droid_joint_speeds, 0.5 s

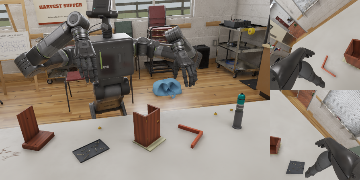R joints 101 40 -58 106 71 -107 57, 489 -171 379, 0 0 -100, 100 0 0, 96, tips 15 -12 123, 21 106 124, 4 106 125, -13 107 122, -28 104 102. L joints 74 47 -40 115 58 -104 46, 494 240 283, 0 0 -100, -100 0 0, 96, tips 15 12 123, 21 -106 124, 4 -106 125, -13 -107 122, -28 -104 102. Torso joints 247. Base. Camera 1322 -260 654, -87 28 -40, 33 94 -5

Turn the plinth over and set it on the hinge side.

[0.00, 0.01, 0.01, 0.01, 0.01, 0.00, 0.00, 0.00, 0.000, 0.000, 0.000, 0.000, 0.000, 0.000, 0.000, 0.000, 0.000, 0.000, 0.000, 0.000, 0.000, 0.000, 0.000, 0.01, -0.01, 0.00, 0.01, 0.00, -0.01, 0.01, 0.00, 0.000, 0.000, 0.000, 0.000, 0.000, 0.000, 0.000, 0.000, 0.000, 0.000, 0.000, 0.000, 0.000, 0.000, 0.000, 0.000, 0.059, 0.142, -0.381]
